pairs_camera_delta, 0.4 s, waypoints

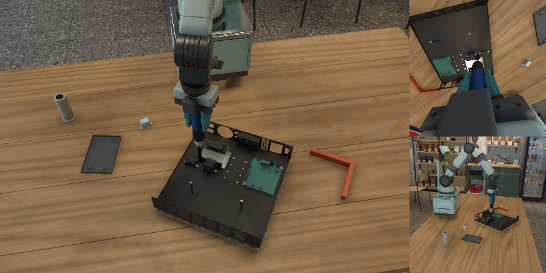R -17 -35 906, 2 63 77, -92 -29 27, 33. Camera 892, -2 -64 -76

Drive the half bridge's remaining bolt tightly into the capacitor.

position x=+5 y=+3 z=+5 grip=-32
